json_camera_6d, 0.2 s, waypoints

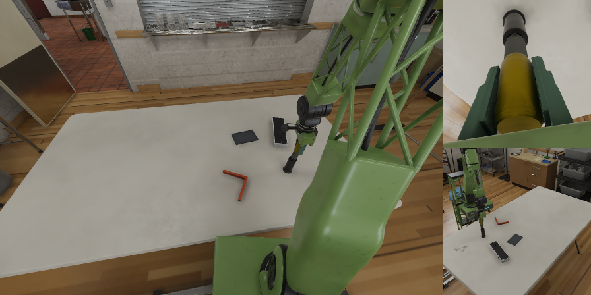R 357 13 776, 12 66 74, 6 -75 66, 34. Base. Head 2 48. Camera 747, 0 -67 -74
{"arm": {"position": [0.357, 0.013, 0.776], "rotation": [-0.992, 0.036, 0.124, 0.055, -0.749, 0.660], "gripper": 0.034}, "base": [0.000, 0.000, 0.000], "head": [0.034, 0.836]}

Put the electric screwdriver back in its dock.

{"arm": {"position": [0.357, 0.015, 0.780], "rotation": [-0.992, 0.036, 0.122, 0.054, -0.749, 0.660], "gripper": 0.000}, "base": [0.000, 0.000, 0.000], "head": [0.034, 0.836]}
